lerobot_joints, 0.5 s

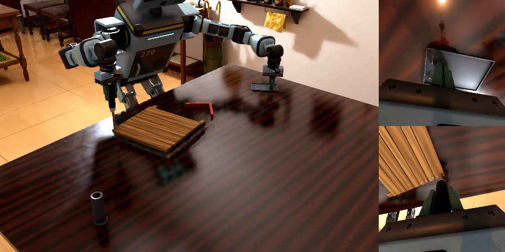R joints 121 64 -68 79 -95 110 3, 534 -502 206, 1 -1 -100, 17 -99 1, 29. L joints 104 49 -72 64 -103 89 -35, 614 444 15, 0 1 -100, -74 -67 -1, 2. Torso joints 329. Base. Camera 1921 -1150 920, -69 53 -50, 61 79 0
{"right_j1.pos": 120.9, "right_j2.pos": 64.4, "right_j3.pos": -67.8, "right_j4.pos": 78.9, "right_j5.pos": -95.0, "right_j6.pos": 110.0, "right_j7.pos": 3.5, "right_grip.pos": 27, "left_j1.pos": 104.4, "left_j2.pos": 48.8, "left_j3.pos": -71.9, "left_j4.pos": 63.6, "left_j5.pos": -102.7, "left_j6.pos": 88.5, "left_j7.pos": -34.6, "left_grip.pos": 2, "t1.pos": 328.9, "forward.pos": 0.0, "left.pos": 0.0, "turn_left.pos": 0.0}

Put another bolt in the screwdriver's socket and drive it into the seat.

{"right_j1.pos": 122.0, "right_j2.pos": 64.2, "right_j3.pos": -67.2, "right_j4.pos": 79.0, "right_j5.pos": -94.6, "right_j6.pos": 111.5, "right_j7.pos": 3.9, "right_grip.pos": 0, "left_j1.pos": 105.4, "left_j2.pos": 49.9, "left_j3.pos": -71.2, "left_j4.pos": 65.8, "left_j5.pos": -101.7, "left_j6.pos": 90.1, "left_j7.pos": -33.8, "left_grip.pos": 3, "t1.pos": 328.8, "forward.pos": 0.0, "left.pos": 0.1, "turn_left.pos": 0.0}
